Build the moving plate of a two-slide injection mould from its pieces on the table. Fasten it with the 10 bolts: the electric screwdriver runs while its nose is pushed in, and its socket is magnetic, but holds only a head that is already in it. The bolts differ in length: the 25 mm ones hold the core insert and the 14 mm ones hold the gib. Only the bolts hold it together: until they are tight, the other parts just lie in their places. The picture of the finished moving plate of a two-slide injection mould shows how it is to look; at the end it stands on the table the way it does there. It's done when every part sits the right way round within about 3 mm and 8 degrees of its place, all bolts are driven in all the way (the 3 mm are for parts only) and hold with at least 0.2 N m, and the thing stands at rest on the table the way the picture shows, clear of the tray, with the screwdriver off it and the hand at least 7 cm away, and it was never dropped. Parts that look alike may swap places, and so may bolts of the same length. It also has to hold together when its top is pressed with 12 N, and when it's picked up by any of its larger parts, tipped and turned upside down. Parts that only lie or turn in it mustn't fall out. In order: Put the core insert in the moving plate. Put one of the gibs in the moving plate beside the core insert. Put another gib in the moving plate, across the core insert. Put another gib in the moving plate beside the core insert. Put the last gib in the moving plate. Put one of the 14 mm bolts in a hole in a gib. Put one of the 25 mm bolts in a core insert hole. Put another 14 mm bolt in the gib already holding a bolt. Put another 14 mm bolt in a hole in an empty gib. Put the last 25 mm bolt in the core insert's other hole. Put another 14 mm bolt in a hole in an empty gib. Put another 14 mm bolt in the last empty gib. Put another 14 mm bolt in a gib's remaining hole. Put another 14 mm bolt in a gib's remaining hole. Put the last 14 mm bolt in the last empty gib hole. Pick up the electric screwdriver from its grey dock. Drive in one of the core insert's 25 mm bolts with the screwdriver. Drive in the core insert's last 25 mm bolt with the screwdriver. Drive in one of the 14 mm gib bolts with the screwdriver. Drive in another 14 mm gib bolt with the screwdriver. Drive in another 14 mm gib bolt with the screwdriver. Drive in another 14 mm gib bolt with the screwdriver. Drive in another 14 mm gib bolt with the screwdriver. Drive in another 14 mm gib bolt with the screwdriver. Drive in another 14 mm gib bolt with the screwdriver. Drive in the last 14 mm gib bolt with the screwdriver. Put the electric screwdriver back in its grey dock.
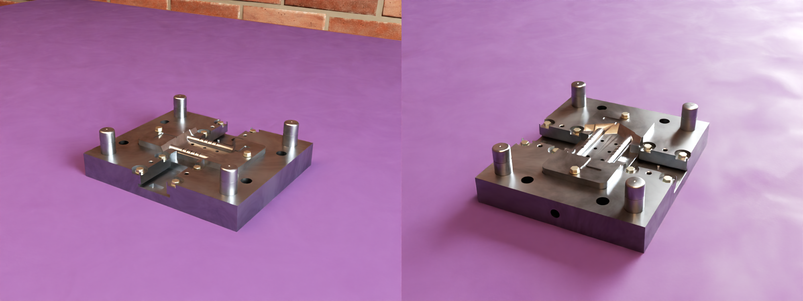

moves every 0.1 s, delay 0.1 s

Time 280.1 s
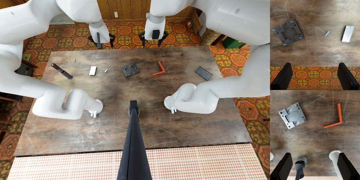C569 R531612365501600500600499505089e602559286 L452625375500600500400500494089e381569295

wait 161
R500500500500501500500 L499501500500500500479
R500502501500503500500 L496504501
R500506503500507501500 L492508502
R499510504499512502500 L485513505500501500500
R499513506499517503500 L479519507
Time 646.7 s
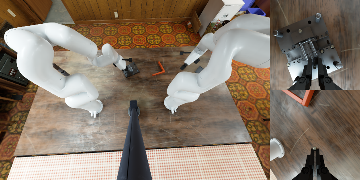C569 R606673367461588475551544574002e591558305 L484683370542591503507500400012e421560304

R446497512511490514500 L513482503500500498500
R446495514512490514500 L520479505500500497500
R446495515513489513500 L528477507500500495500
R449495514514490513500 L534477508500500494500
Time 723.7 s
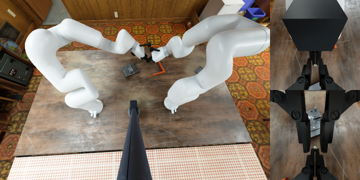C569 R533670383423564496495500600001e582559308 L528659382564577504506500400015e412572327

R496502500
L499502500
hold
hold
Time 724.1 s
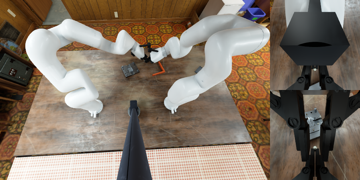C569 R531671383423564497495500600001e581559309 L527660382564576504506500400015e412573328

hold
hold
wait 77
L500502500500500500496
L499504500
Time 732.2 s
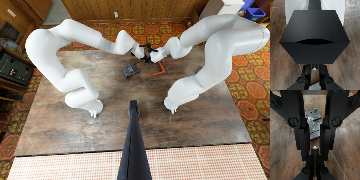C569 R531671383423564497495500600001e581559309 L527660382564576504506500400015e412573328

L499507500
L499509500500500500506
L500508499
L500507499
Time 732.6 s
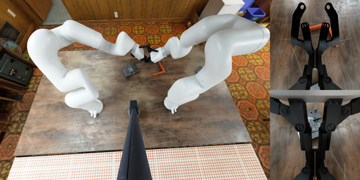C569 R531671383423564497495500600001e581559309 L527663382564577504506500400011e413574329

L499505500
hold
L500501500
hold
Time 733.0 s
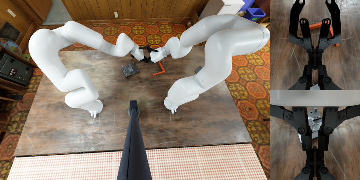C569 R531671383423564497495500600001e581559309 L527665382564576504506500400011e413574330

L500502500
hold
L500501500
L500501500
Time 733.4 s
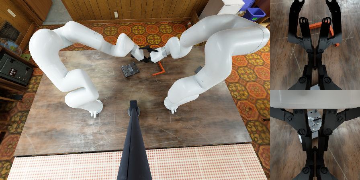C569 R531671383423564497495500600001e581559309 L527665382564576504506500400011e413575330

hold
hold
R499500500 L500501500500500500489
hold
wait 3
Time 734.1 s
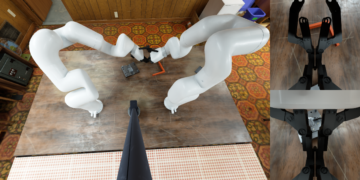C569 R531671383423564497495500600001e581559309 L527666382564576504506500400006e413575330

hold
L500501500
hold
hold
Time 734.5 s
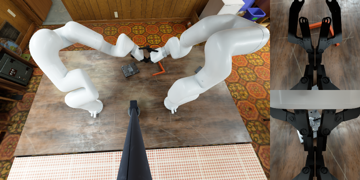C569 R531671383423564497495500600001e581559309 L527666382564576504506500400006e413575330

hold
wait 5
Le494506505
hold
hold
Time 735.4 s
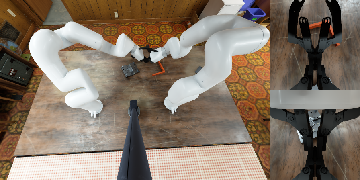C569 R531671383423564497495500600001e581559309 L526666382564577504506500400006e411576331

hold
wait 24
R500499500500500500514
R500499500500500500503
hold
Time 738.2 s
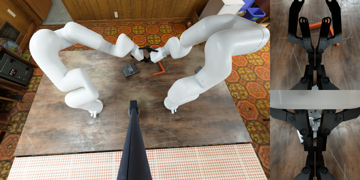C569 R531671383423564497495500600006e581559309 L527666382564576504506500400006e411576332

R501500500 L500500500
R502499500 L500499500
R504498499 L497498501
R508496500 L496496500
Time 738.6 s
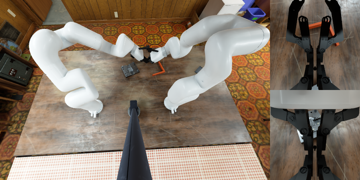C569 R532671383423564497495499600008e582559308 L526665382564576504506500400006e411576331

R513492501 L495494500500499501500
R517488501 L495492500500498502500
R524486502497502500500 L493490501500496504500
R529485502494503499510 L490490502500493507500
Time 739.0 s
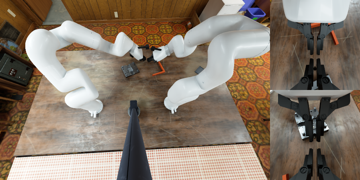C569 R539666383423564497497501600008e584558305 L523662383562578506510500400006e411572327

R537487504491507498500 L487489503500489511500
R542491503487510498500 L484487504500485515500
R547498503483513497500 L481484505501481516500
R551503504479516496500 L480480506503479517500
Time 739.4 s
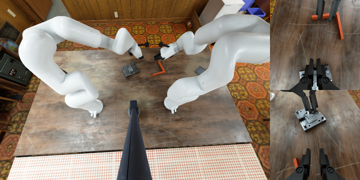C569 R557662384425566496512519598018e586557303 L517657384543588518531504405006e421562311

R550507504477518496500 L480483505504477516500
R552508505476519495500 L479487505504475513500
R553508505476520495500 L479495502504474509500
R553508504476520494500 L478503501503473506500
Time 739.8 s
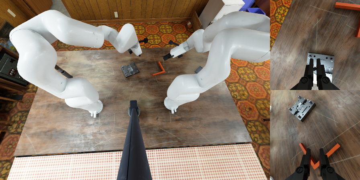C569 R579665386428569494540548578018e589559311 L508652386517593533560517422006e428559299

R551508503477520494500 L479514498502473502500
R551508505477520494500e505511528 L479521497502471498500
R551509503478520494500 L480525495502471495500
R550508501478521494500 L481526494503470494500
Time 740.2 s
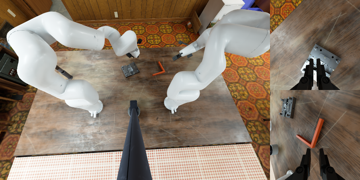C569 R600669388432573491563564544018e592563321 L499659385503592540587517453006e428559298

R552507496477522494500 L480527494503470494500
R549506492478521494500 L480526495504471493500
R546507486479521493500 L480525496504472493500
R546508482478523492500 L482526495504474493500
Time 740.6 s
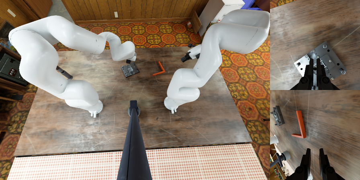C569 R622671384436576488576564499018e596568330 L491671382494590544599509495006e428559301

R544508478478523493500 L486524496504478494500
R542508476479522493500 L488522497504482495500
R545507474479523492500 L492518498503488497500
R543507475480523492500 L494515499502493498500
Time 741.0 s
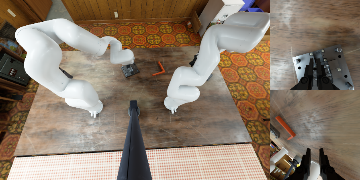C569 R641675374440578485574548454018e601573335 L486680381489588546598501521006e429561306

R543507475480523492500 L498511500
R542508475480523492500 L500508500500499500500
R543508476481523491500 L500505500500499500500
R541508477483522492500 L500503500
